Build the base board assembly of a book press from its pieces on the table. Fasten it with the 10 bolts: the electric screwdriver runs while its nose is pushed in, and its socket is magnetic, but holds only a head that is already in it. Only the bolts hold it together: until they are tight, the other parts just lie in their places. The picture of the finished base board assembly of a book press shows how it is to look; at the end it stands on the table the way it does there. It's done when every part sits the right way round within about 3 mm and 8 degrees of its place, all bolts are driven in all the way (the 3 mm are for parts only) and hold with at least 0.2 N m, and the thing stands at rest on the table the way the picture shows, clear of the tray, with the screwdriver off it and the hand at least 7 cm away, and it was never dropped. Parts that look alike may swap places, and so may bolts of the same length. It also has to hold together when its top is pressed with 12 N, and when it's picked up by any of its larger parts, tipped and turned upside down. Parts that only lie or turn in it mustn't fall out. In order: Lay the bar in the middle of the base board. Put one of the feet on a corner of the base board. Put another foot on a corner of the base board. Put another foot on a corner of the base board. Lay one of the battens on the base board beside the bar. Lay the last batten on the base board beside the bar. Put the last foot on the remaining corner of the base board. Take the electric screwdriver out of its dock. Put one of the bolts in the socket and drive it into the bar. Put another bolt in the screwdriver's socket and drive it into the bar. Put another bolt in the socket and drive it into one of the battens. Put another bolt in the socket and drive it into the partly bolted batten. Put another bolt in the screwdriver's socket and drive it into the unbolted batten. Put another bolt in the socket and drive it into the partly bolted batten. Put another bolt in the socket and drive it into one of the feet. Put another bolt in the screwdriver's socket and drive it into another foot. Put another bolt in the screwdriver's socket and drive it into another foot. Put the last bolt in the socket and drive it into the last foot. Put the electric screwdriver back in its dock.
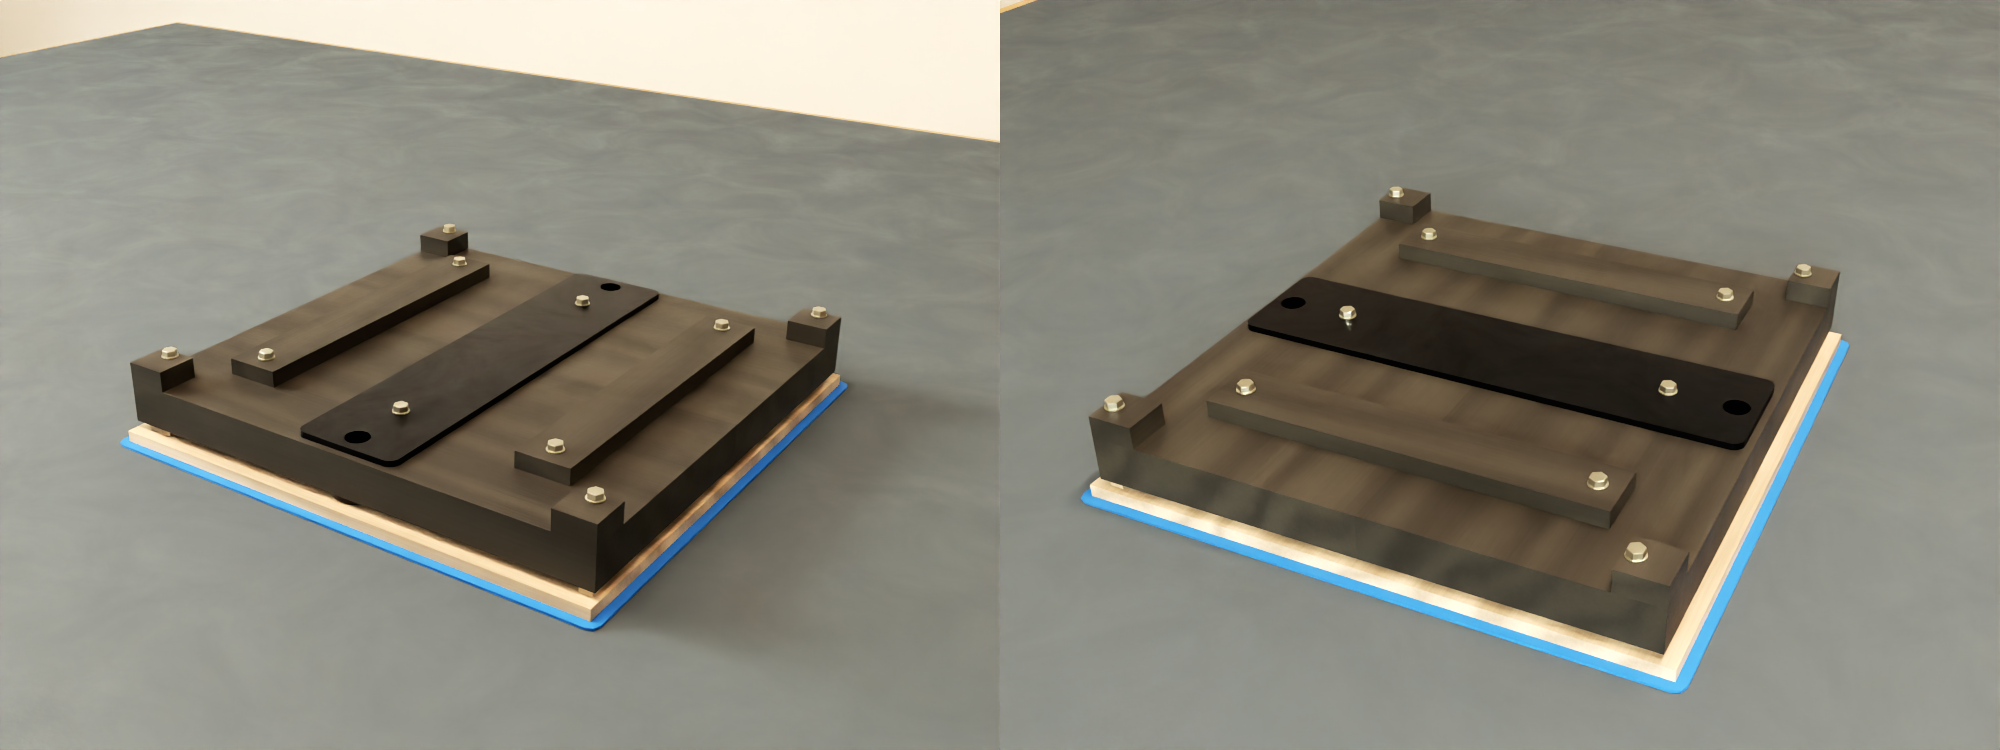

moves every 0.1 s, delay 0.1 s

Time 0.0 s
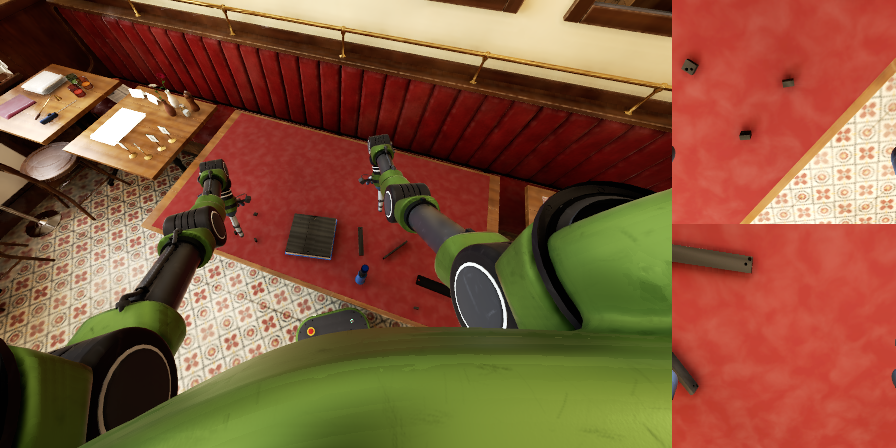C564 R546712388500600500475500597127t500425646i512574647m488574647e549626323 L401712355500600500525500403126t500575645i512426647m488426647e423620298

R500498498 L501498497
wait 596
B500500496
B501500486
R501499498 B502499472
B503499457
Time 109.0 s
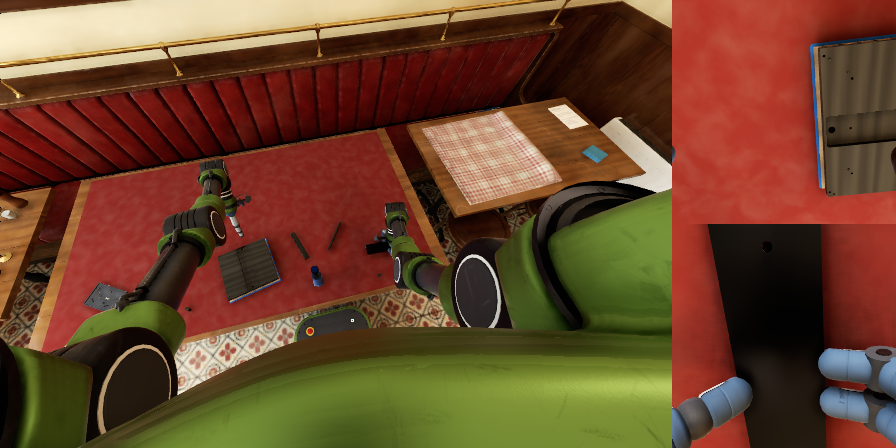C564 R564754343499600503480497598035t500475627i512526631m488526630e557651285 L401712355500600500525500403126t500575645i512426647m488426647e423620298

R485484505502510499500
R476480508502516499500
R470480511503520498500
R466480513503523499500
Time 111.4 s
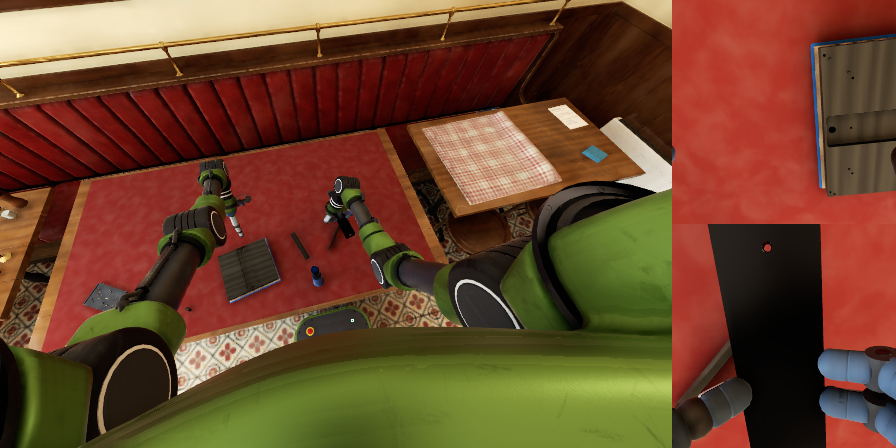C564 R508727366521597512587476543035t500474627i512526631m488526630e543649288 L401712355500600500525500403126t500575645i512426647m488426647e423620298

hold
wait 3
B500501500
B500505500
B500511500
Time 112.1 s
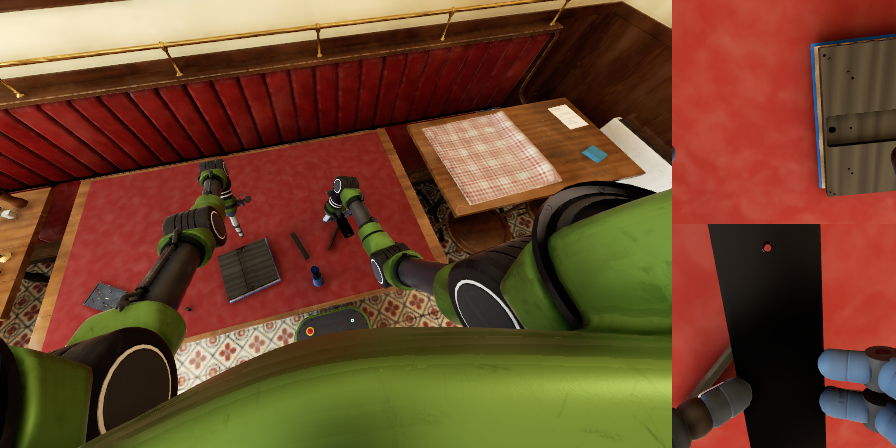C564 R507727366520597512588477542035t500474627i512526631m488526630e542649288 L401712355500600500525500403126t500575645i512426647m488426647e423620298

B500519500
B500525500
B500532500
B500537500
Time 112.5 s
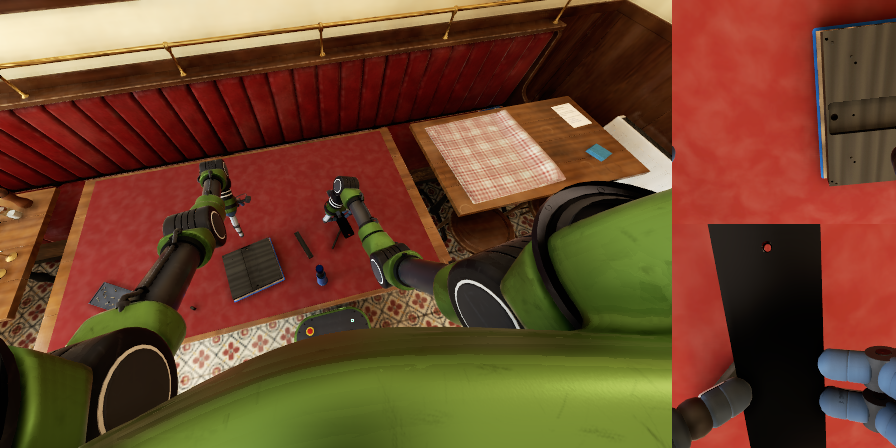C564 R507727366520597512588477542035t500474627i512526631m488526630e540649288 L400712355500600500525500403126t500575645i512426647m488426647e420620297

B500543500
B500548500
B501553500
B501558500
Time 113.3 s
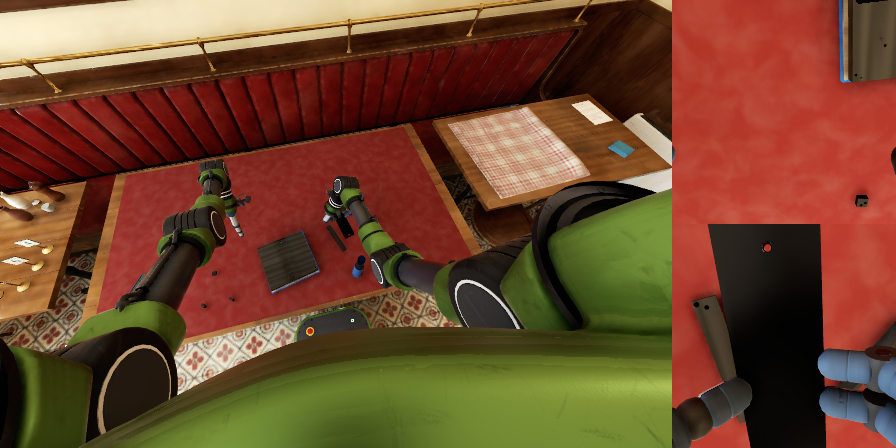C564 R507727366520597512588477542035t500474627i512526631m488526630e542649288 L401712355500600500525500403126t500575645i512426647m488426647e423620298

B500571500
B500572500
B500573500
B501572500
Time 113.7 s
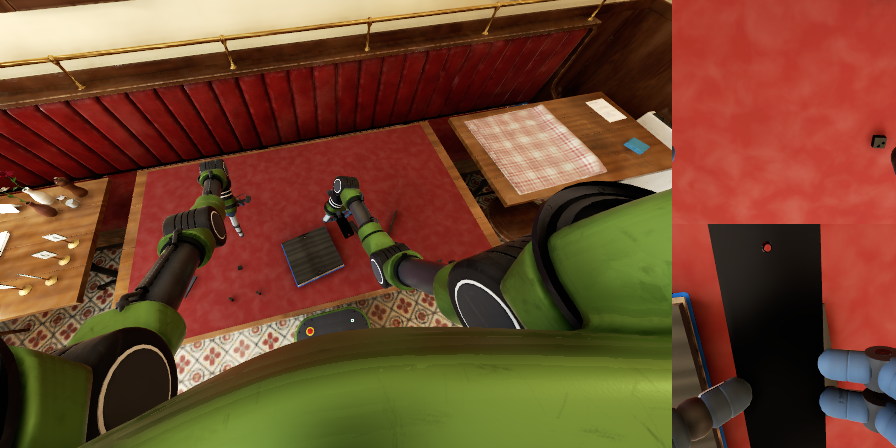C564 R507727366520597512588477542035t500474627i512526631m488526630e542649288 L401712355500600500525500403126t500575645i512426647m488426647e423620298

B501571500
B500569500
B500567501
B500564500
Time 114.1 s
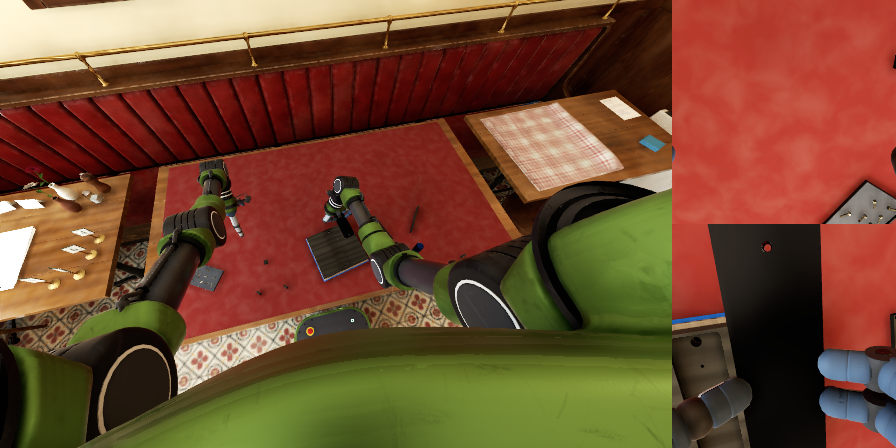C564 R508727366521597512588476542035t500474627i512526631m488526630e540649287 L401712355501600500525500403126t500575645i512426647m488426647e421620297

Rt500519489 B501560500
B500556500
B500552501
B500547500
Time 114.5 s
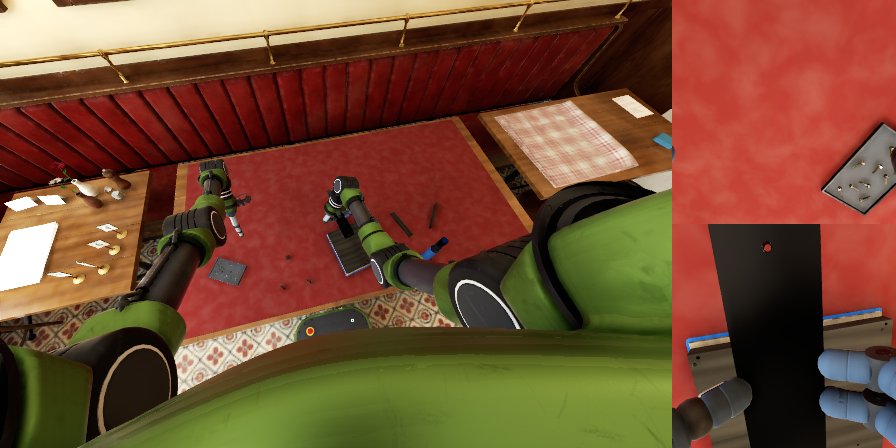C564 R508727367521597512588476542035t500474627i512526631m488526630e543649289 L401712355501600500525500403126t500575645i512426647m488426647e424620298

B501541500
B500536500
B500530500
B500523500
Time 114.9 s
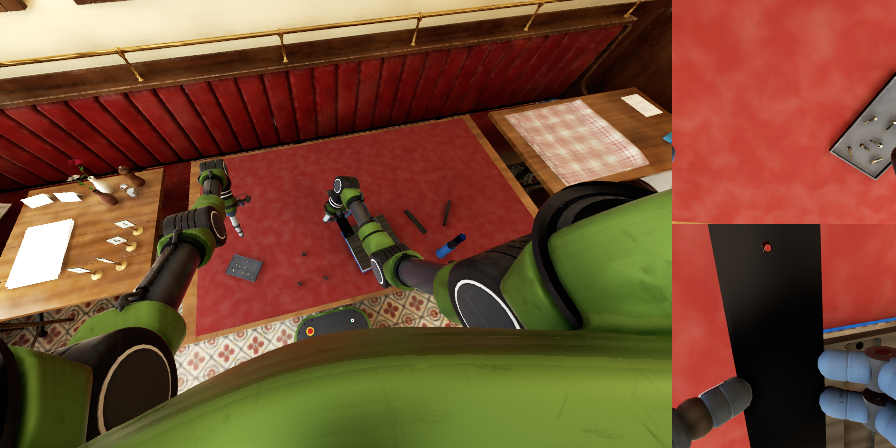C564 R508727367521597512588476542035t500474627i512526631m488526630e544649289 L402712355501600500525500403126t500575645i512426647m488426647e424620298

B500516500
B500510500
hold
hold
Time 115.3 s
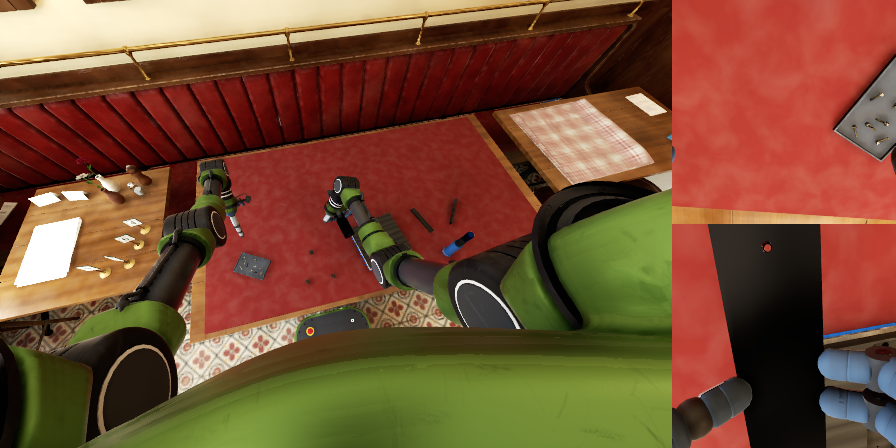C564 R508727367521597512588476542035t500474627i512526631m488526630e544649288 L402712355501600500525500403126t500575645i512426647m488426647e425620298

hold
hold
hold
hold
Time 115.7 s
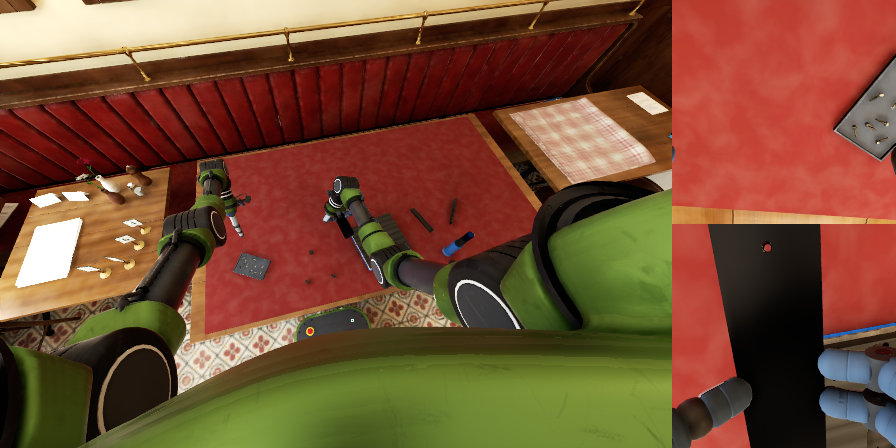C564 R507727366520597512588477542035t500474627i512526631m488526630e542649288 L401712355500600500525500403126t500575645i512426647m488426647e423620298

hold
hold
hold
hold
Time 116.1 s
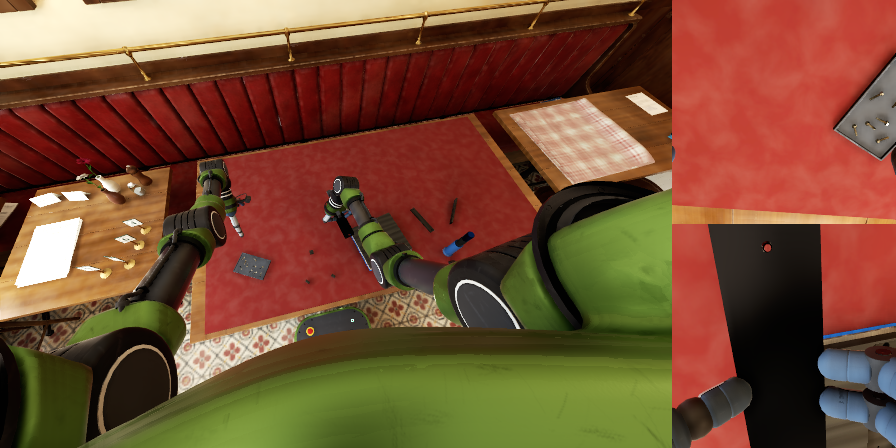C564 R508727367521597512588476542035t500474627i512526631m488526630e543649288 L401712355501600500525500403126t500575645i512426647m488426647e424620298

hold
hold
hold
hold
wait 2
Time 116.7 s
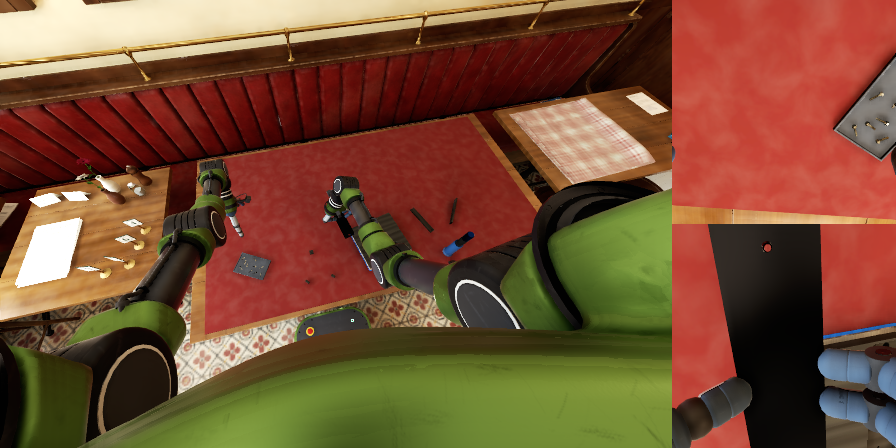C564 R507727367521597512588476542035t500474627i512526631m488526630e543649288 L401712355500600500525500403126t500575645i512426647m488426647e423620298

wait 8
R500500499 L501501497e499499503
R500507499e499509503 L501508497e499506503
R500516499e499518503 L501517497e499515503
R500524499e499526503 L501525497e499523503
R500526499e499529502 L501527498e499526503
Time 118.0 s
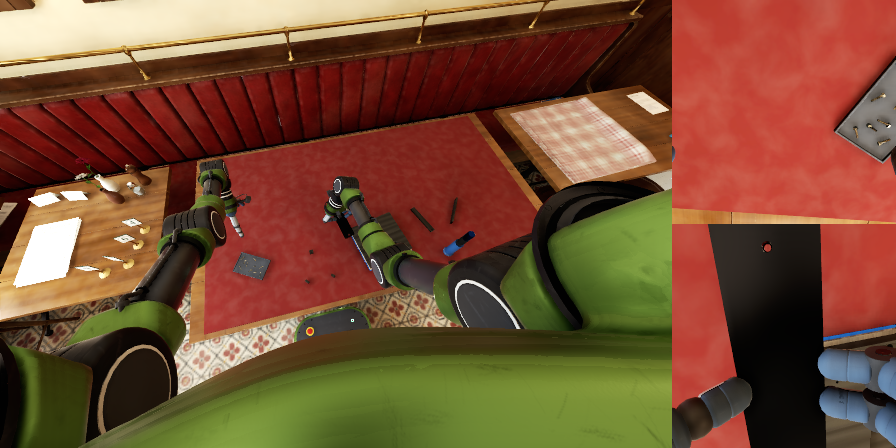C564 R507727367521597512588476542035t500474627i512526631m488526630e542649289 L401712355500600500525500403126t500575645i512426647m488426647e423620298

R500523499e499526502 L501524498e499523503
R500514499
L501506497
hold
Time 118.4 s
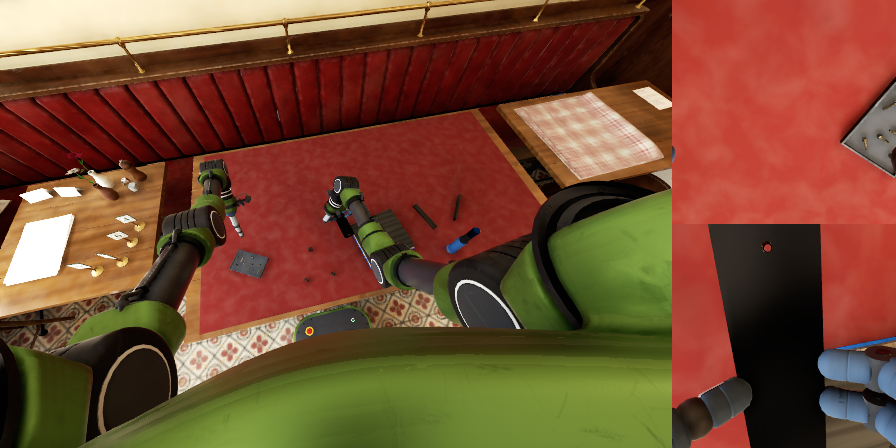C564 R507727366521597512588476542035t500474627i512526631m488526630e543649288 L401712355501600500525500403126t500575645i512426647m488426647e423620298

R501498498
hold
hold
hold
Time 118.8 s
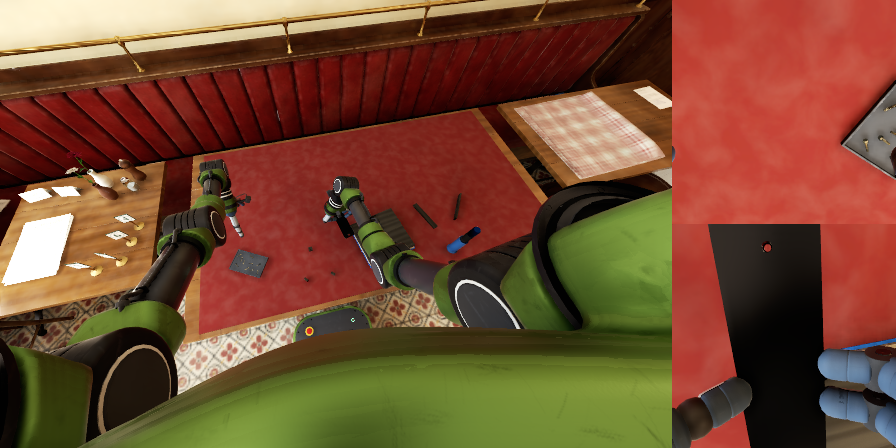C564 R507727367520597512588476542035t500474627i512526631m488526630e542649288 L401712355500600500525500403126t500575645i512426647m488426647e423620298

hold
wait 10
R500499499
R500504500
R500509500500501500500
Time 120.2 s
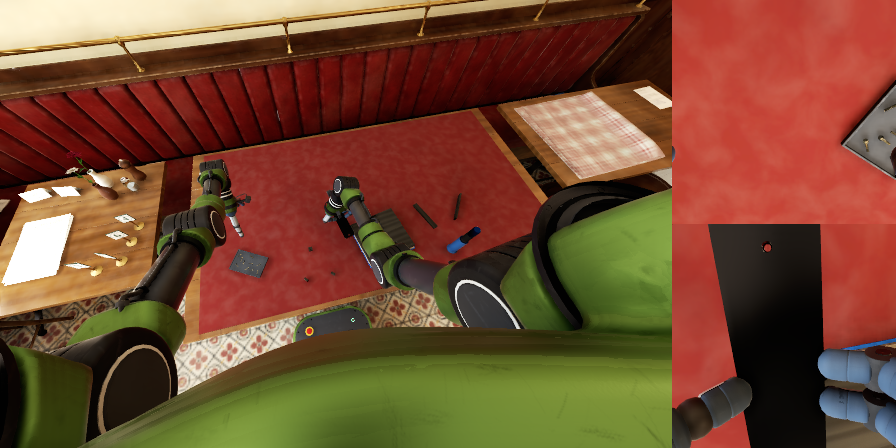C564 R508727367521597512588476542035t500474627i512526631m488526630e543649288 L401712355500600500525500403126t500575645i512426647m488426647e423620298

R500512500
R500511500
R500507499
hold
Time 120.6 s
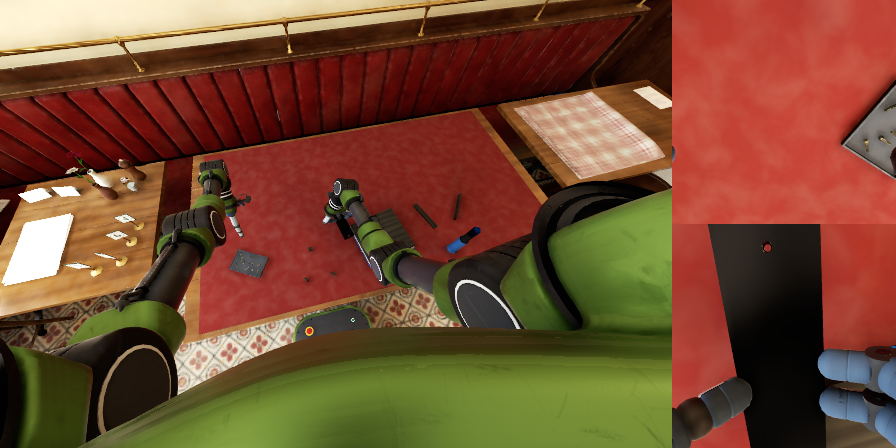C564 R507732367521597511588476541035t500474627i512526631m488526630e542648290 L401712355500600500525500403126t500575645i512426647m488426647e423620298

hold
hold
hold
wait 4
R500497499
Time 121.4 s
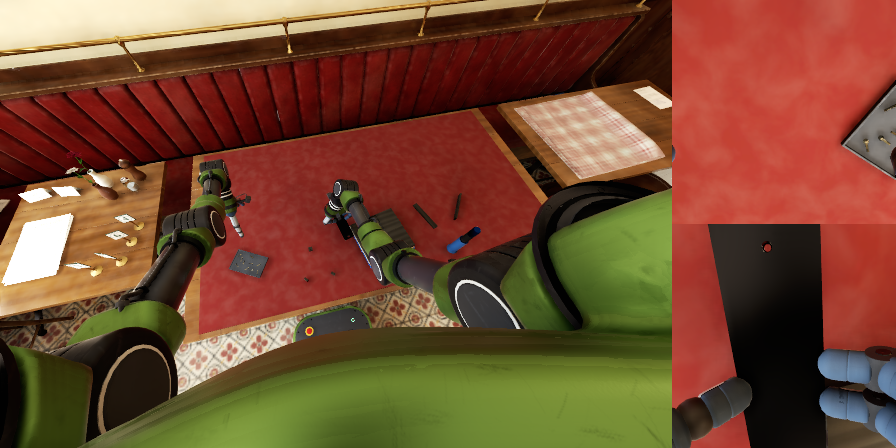C564 R507733367521597511588476541035t500474627i512526631m488526630e542648290 L401712355500600500525500403126t500575645i512426647m488426647e423620298

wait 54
Rm500485494
hold
Rt500519488
hold
hold
hold
hold
hold
hold
hold
hold
hold
hold
hold
hold
hold
hold
hold
hold
hold
hold
hold
hold
hold
hold
hold
hold
hold
Rt500519489
hold
hold
hold
hold
hold
hold
hold
hold
hold
hold
hold
hold
hold
hold
hold
hold
hold
Rm500484493
hold
hold
hold
hold
hold
hold
hold
hold
hold
hold
hold
hold
hold
hold
hold
hold
hold
hold
hold
hold
hold
hold
hold
hold
hold
hold
hold
hold
hold
hold
hold
R502499499502500497500i500484492m500484492
R504503500505500492500
R506506500507500487500
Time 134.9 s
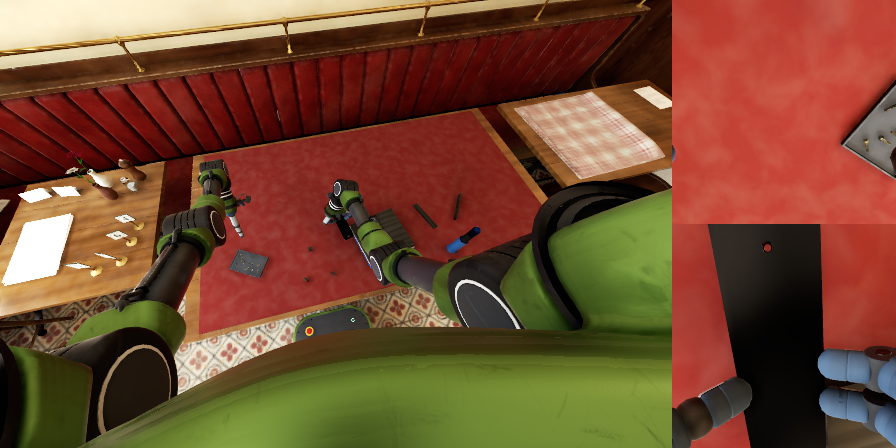C564 R507733367521597512588476541035t500474627i512526631m488526631e542648290 L401712355500600500525500403126t500575645i512426647m488426647e423620298

R507509500509499484500
R508509500509499483500
R508509500509499483500
R507508501507499485500
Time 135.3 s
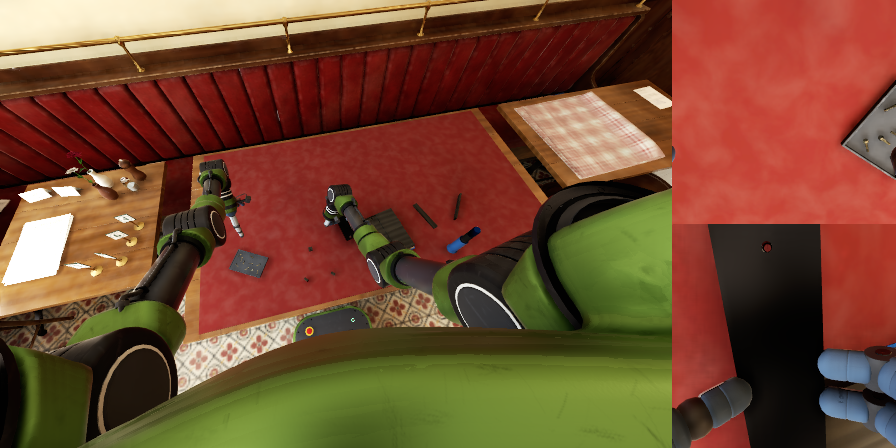C564 R510736367537591521582458539035t500474627i512526631m488526631e539648289 L401712355500600500525500403126t500575645i512426647m488426647e423620298

R506507501506500487500
R505505501505500490500
R504504501504500492500
R503502500503500494500
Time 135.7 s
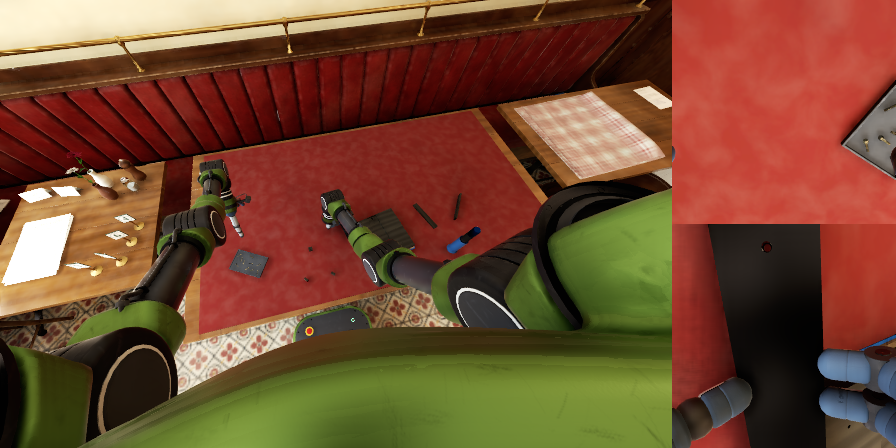C564 R512739368548584526576445536035t500474627i512526631m488526631e537648290 L401712355500600500525500403126t500575645i512426647m488426647e423620298

R502501499
hold
Rt500518490i500485493m500485493
R500500499t500509496i500492497m500492497
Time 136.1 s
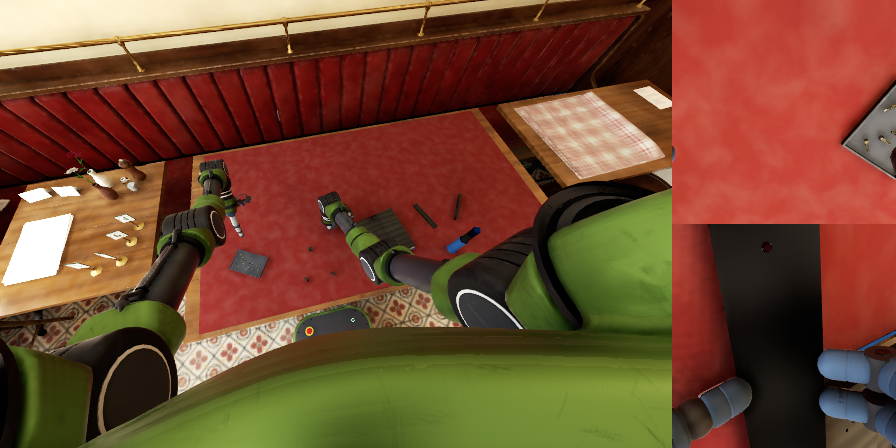C564 R513740369553580528573440534035t500474627i512526631m488526630e535647291 L401712355500600500525500403126t500575645i512426647m488426647e423620298

Rt500499500i500501500m500500501
Rt500498500i500502500m500502500
R501498499t500497500i500504500m500504500
Rt500497500i500505500m500505500
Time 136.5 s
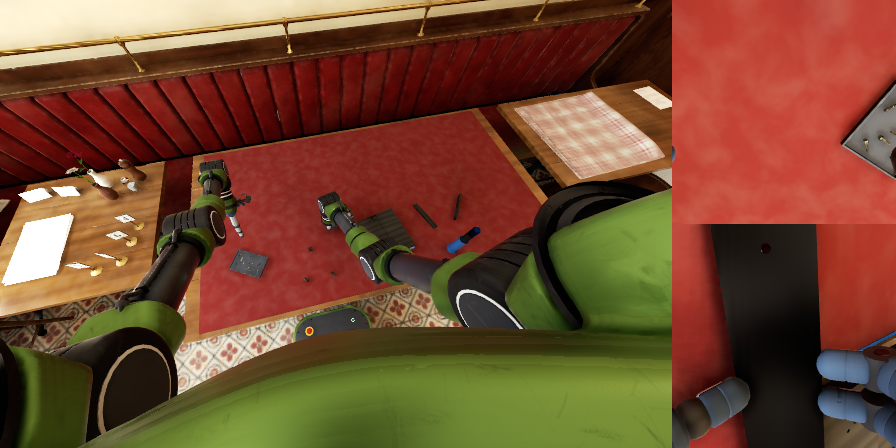C564 R513740369553580528572440534037t500472628i512526631m488526631e535647291 L401712355501600500525500403126t500575645i512426647m488426647e423620298

Rt500497501i500504500m500504500
Rt500497501i500503500m500503500
Rt500498502
Rt500498501
hold
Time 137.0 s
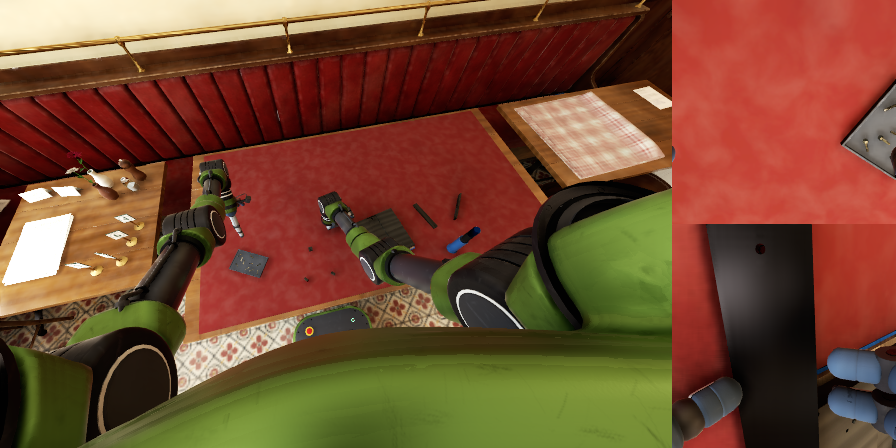C564 R513740369553580528573440534046t500468629i512531631m488531631e535647291 L401712355500600500525500403126t500575645i512426647m488426647e423619298

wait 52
R500499499500500501500
R500499500497501506500
R501499500494503512500
R502499500491503517500
R503500501490503520500
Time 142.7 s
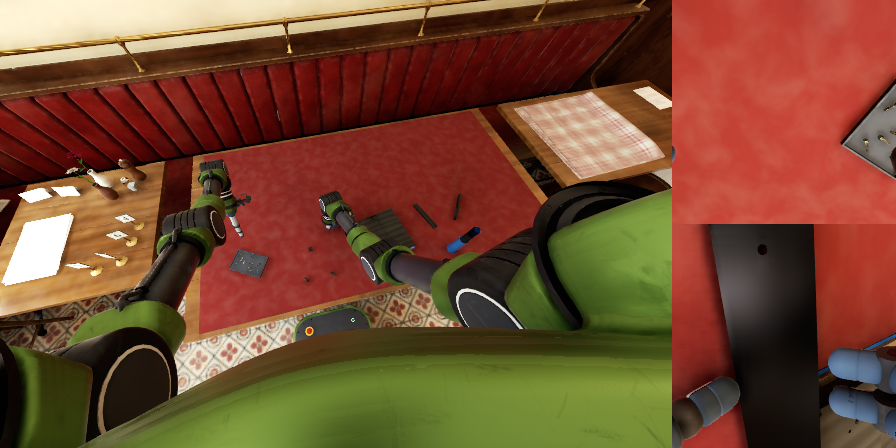C564 R513740369549583526575445535047t500468629i512532631m488531631e536647291 L401712355501600500525500403126t500575645i512426647m488426647e423620298

R504502501490502521500
R504503501490501522500
R503504500490500523500
R500505499491500523500
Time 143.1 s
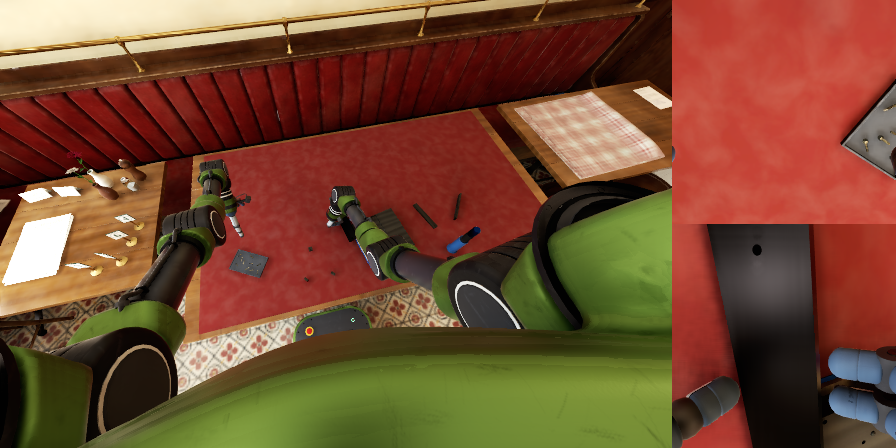C564 R513741369531594515586466538047t500468629i512532631m488531631e540647294 L401712355501600500525500403126t500575645i512426647m488426647e423620298

R496504498491500522500
R493503496492500519500
R491498495494500515500
R490494495496500510500
